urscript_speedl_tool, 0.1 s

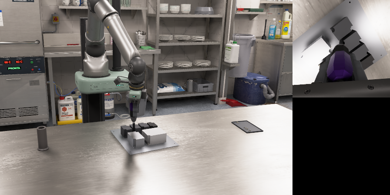R -40 457 1288, -2 99 17, 12 -16 98, 31. Base. Camera 595, 0 29 96, 100 -2 0

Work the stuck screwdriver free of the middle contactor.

speedl(in_tool([0.000, 0.000, 0.000, 0.00, 0.00, 0.00]), a=5)
rq_move(255)
set_base([0.000, 0.000, 0.00])
